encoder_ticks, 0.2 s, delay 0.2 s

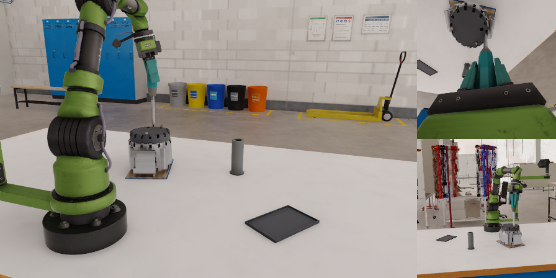R joints -13 21 3 72 -43 100 36, 459 75 298, 13 -17 -98, 78 63 -1, 36. Camera -504 -452 383, 91 31 -26, 33 -94 1
1903,2284,2079,2864,1555,3189,2461,36

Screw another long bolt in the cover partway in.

1902,2288,2079,2866,1556,3189,2462,0
